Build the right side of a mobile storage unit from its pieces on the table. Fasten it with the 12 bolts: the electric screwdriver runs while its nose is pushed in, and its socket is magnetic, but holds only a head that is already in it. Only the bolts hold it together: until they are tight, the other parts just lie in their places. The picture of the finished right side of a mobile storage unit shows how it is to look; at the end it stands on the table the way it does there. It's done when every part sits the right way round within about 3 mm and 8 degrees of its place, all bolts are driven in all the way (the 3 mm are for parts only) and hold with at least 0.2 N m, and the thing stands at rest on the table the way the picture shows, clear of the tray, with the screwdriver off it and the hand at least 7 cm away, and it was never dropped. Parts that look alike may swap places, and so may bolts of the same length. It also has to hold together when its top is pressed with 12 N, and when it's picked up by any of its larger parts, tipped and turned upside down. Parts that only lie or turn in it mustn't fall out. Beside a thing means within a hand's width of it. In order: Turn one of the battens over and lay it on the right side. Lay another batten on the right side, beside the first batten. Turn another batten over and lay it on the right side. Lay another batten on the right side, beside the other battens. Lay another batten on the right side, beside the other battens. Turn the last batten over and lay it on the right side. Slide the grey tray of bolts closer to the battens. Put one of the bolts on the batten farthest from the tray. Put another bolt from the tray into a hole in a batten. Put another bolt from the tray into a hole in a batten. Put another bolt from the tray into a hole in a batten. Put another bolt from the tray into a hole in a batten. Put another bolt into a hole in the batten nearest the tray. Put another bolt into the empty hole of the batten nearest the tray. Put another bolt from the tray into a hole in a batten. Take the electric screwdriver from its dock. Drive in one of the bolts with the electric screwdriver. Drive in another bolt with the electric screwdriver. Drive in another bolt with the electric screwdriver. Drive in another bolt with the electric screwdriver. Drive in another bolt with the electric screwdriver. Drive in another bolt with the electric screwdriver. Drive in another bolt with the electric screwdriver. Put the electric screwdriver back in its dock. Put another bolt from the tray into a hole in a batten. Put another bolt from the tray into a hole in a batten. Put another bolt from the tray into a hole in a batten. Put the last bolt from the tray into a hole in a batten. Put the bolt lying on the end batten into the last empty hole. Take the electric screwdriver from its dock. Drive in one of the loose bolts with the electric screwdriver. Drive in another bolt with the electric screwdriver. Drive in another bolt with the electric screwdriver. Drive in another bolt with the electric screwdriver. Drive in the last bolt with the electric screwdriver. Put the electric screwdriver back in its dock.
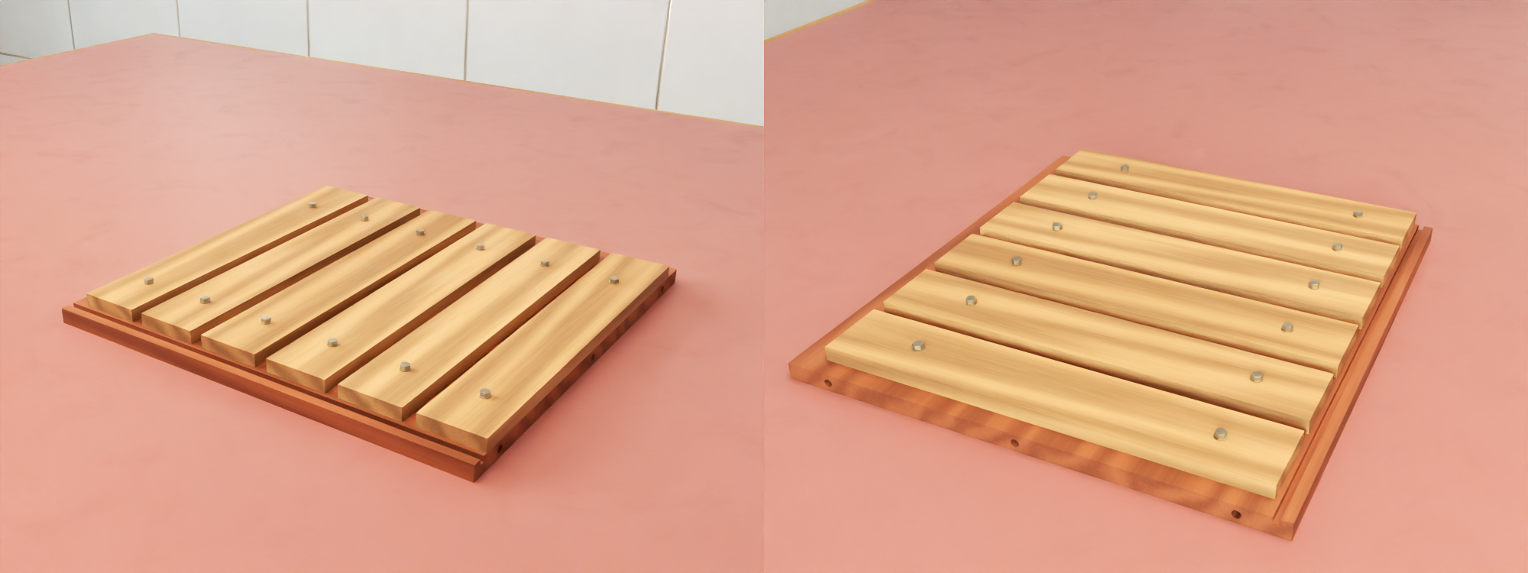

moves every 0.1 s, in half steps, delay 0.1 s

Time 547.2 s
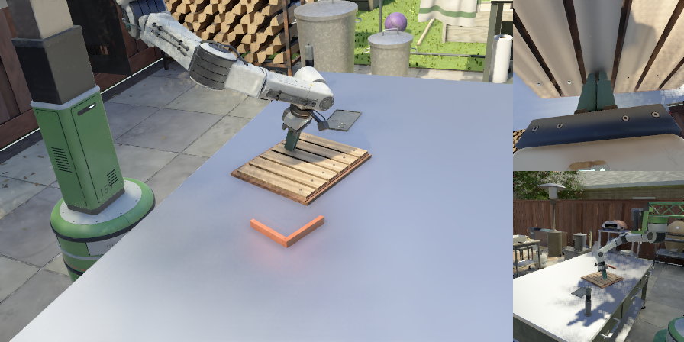C530 R505697612470594519445499417006e462608556

hold
hold
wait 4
R500500500
R500498500
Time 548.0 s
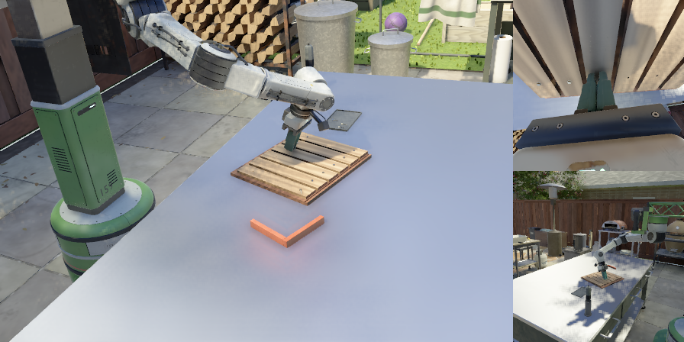C530 R505697612470593519445499417006e462608556

R497498499
hold
R499500498
R500502500
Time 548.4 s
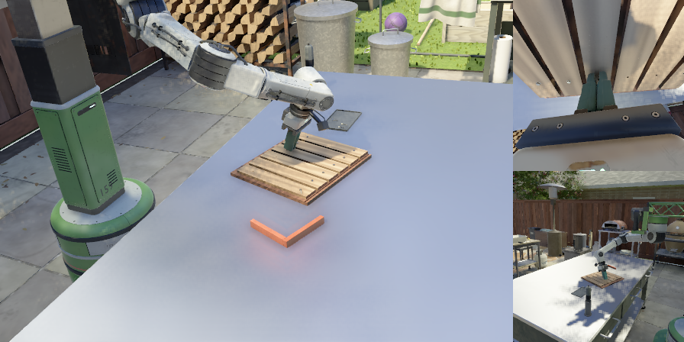C530 R505696612470594519445499417006e462607556

R501502502
R501502502
hold
R498502501
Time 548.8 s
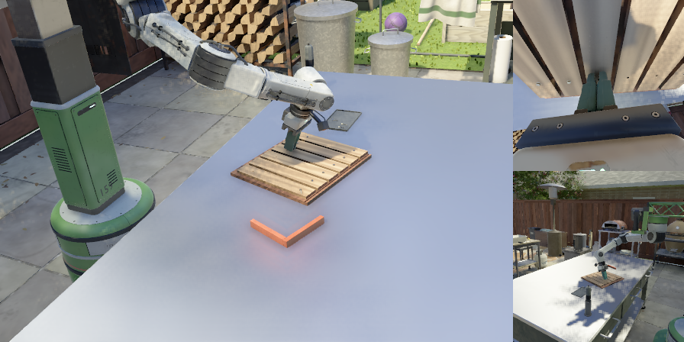C530 R505697612470594519445499417006e462608556

hold
R497502499
R499502498
R502502499
hold
R501502502
R498502501
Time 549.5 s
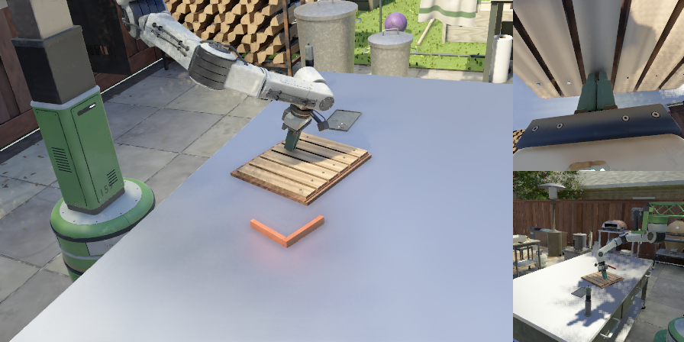C530 R505697612470594519445499417006e462608556

hold
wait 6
R498502501500500500507
hold
hold
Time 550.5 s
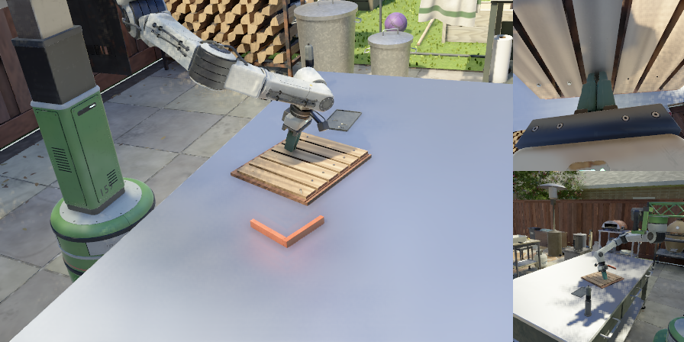C530 R505697612471594518444499417006e462608556

hold
hold
hold
R500498500
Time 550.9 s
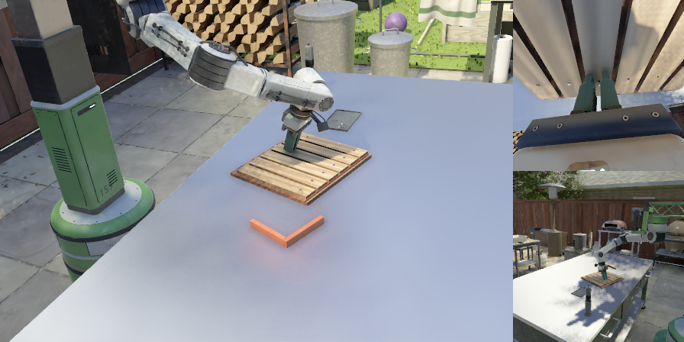C530 R505697612471594518444499417013e462608556

R500486500
R501472502
R507466514494498492500
R516468532488496481500
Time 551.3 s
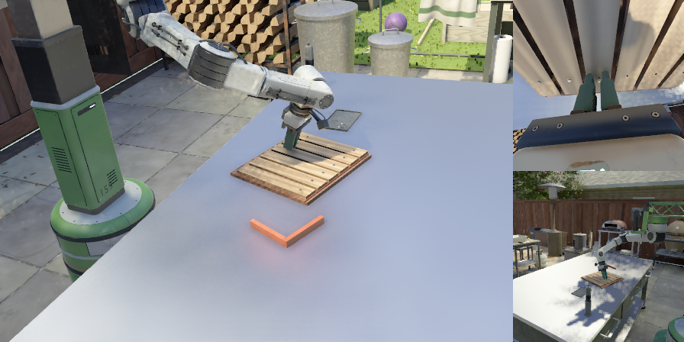C530 R505695612471594518445499417013e462606556

R529476553479494468500
R539484568474494457500
R544490578470492450500
R545494580469490448500e582468577
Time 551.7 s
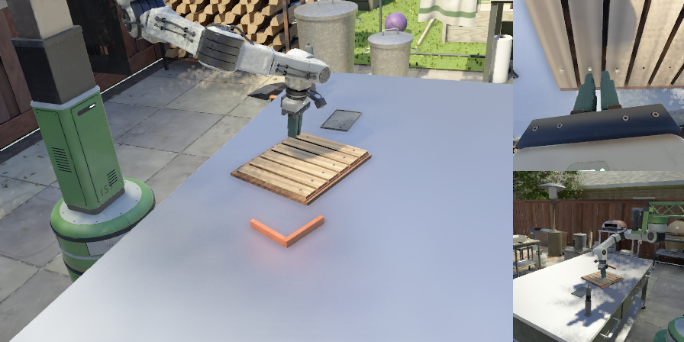C530 R510690622491599504447499415013e470597560

R546494582471490447500
R546494582473492446500
R546496582473492446500
R546492582473492446500
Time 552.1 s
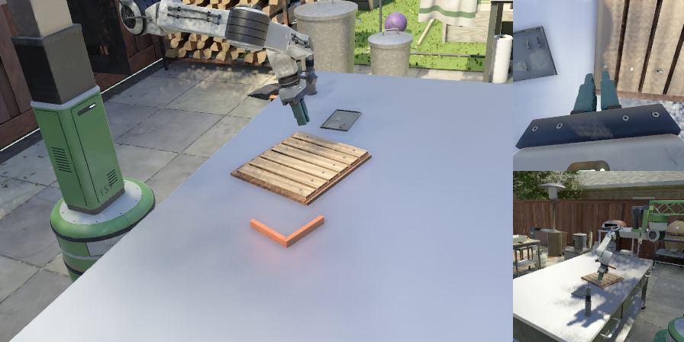C530 R520689639528595484453499412013e487593578

R544492583473492446500e564524636
R542494582475492446500
R540496578476492449500
R533496570479492455500
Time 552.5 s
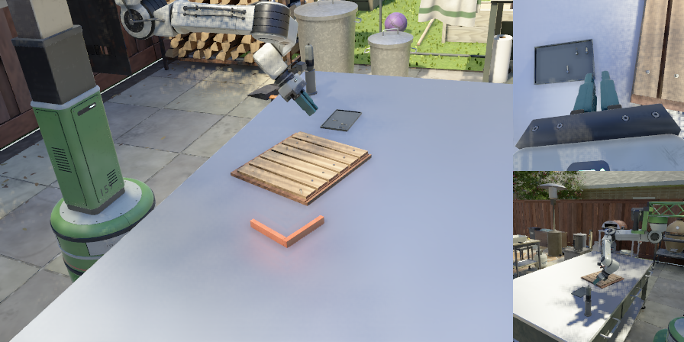C530 R529688657562573472459500409013e500598605

R526508556483494462500e511538606
R518518540487496471500e505528594
R511522521491498482500e500516567
R505518509496500493500e499508538
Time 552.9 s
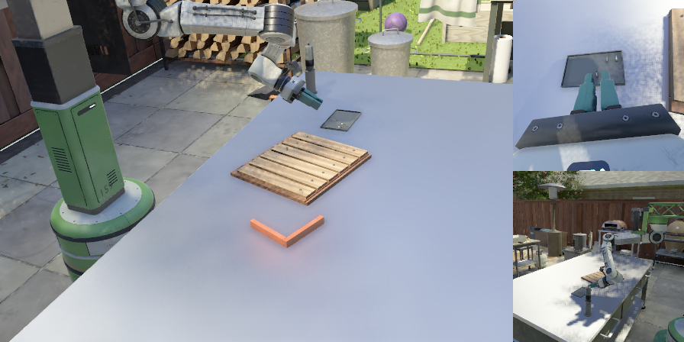C530 R535689669581549468463500407013e503605628

R500514500
hold
hold
hold
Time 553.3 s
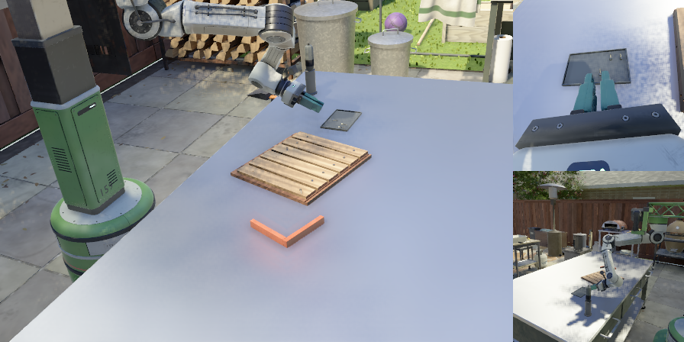C530 R536692671582546468463500407013e503606633

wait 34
R507502496
R519508493
R532514488500502500500
R541518484
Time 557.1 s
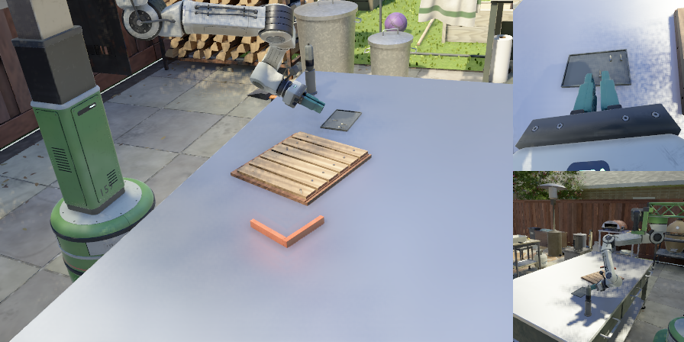C530 R537693670582546467463500407013e503606632

R541522484
R534524487
R521522492500500500500
R507518496
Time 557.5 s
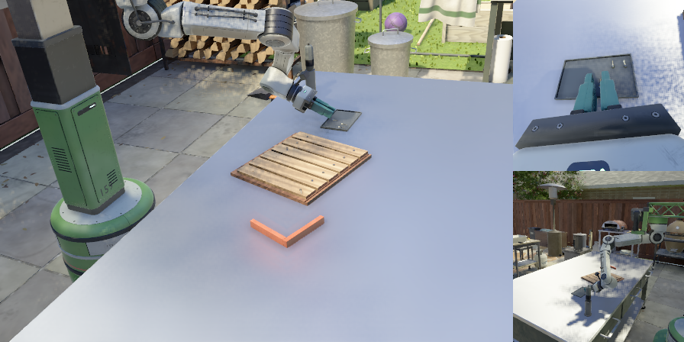C530 R545697667582546467462500407013e503609630

R500510500
hold
R500500500
R500500500500500500494
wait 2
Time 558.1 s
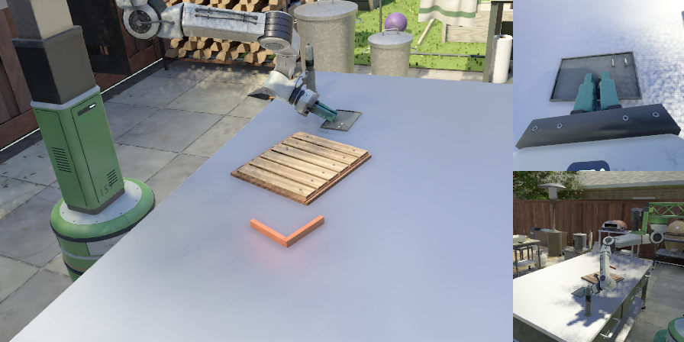C530 R547700666582546466462500407013e502611631

hold
hold
R500500500500500500497
hold
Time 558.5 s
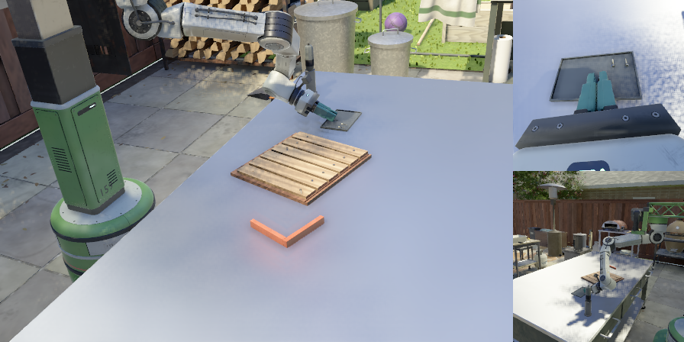C530 R546700666582546466462500407007e502611631

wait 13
R500496500
R499482498e503480501
R496464493502502504500
R484448477506508512500
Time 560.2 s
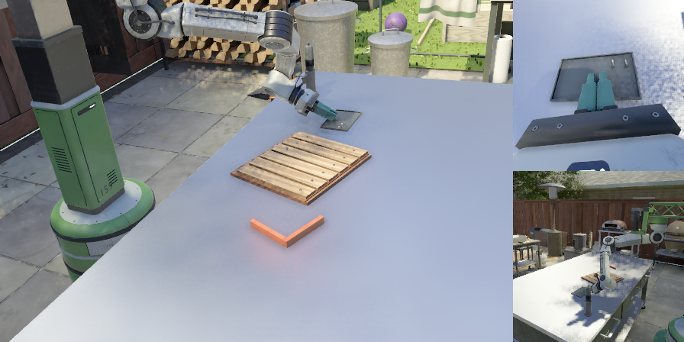C530 R546698666582546467462500407006e502609631

R468446454512512523500
R451456431518518536500
R437476415523524545500
R432494409528526546500e466462367
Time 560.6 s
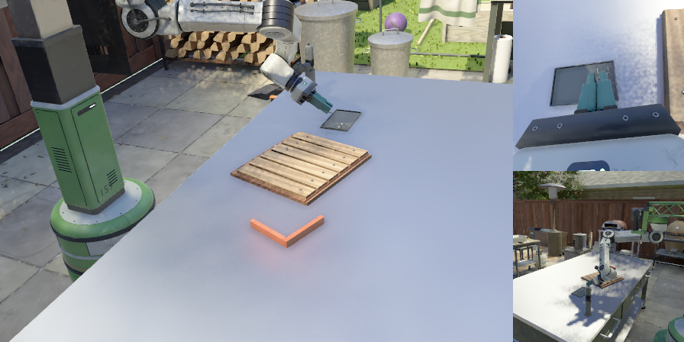C530 R540688658571561465455501411006e503598616

R429502408531526547500
R427506409535528547500
R425506410537528546500
R426506412540526543500
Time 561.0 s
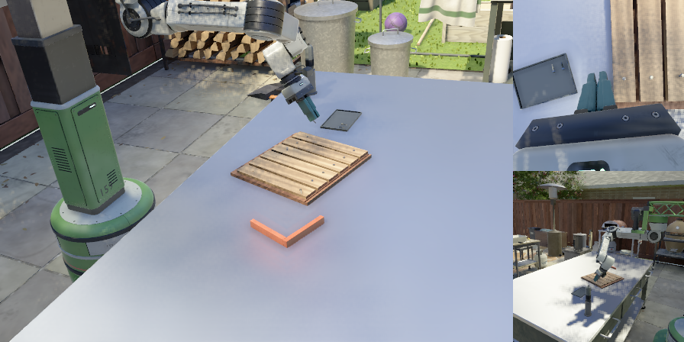C530 R526688639540587470439501421006e493592588

R427504414540526540500
R428504415544528538500
R432502418545528536500
R437502424543526532500
